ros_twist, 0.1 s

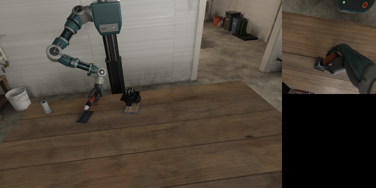R 399 -174 52, 81 -51 -30, -26 16 -95, 26, tips 15 26 124, 24 67 125, 6 67 125, -10 43 56, -22 42 51. Base. Camera 1442 108 761, -83 7 -56, 12 99 -6

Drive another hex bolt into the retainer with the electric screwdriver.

twist: {linear: {x: 0.000, y: 0.000, z: 0.000}, angular: {x: 0.00, y: 0.00, z: 0.00}}
gripper: {position: 0.011}
thumb: {thumb_x: 0.000, thumb_y: 0.000, thumb_z: 0.000}
index: {index_x: 0.000, index_y: 0.000, index_z: 0.000}
middle: {middle_x: 0.000, middle_y: 0.000, middle_z: 0.000}
ring: {ring_x: 0.000, ring_y: 0.000, ring_z: 0.000}
little: {little_x: 0.000, little_y: 0.000, little_z: 0.000}
cmd_vel: {linear: {x: 0.000, y: 0.000}, angular: {z: 0.00}}
